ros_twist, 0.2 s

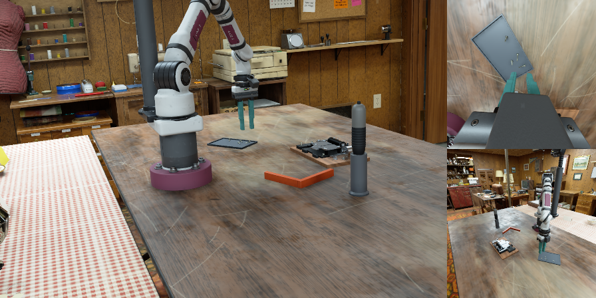R 307 284 65, 0 -1 -100, 100 -3 0, 22. Camera -315 -1402 450, 29 92 -25, 95 -32 -7

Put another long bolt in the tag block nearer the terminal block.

twist: {linear: {x: -0.031, y: 0.096, z: -0.078}, angular: {x: 0.02, y: 0.00, z: -0.02}}
gripper: {position: 0.022}
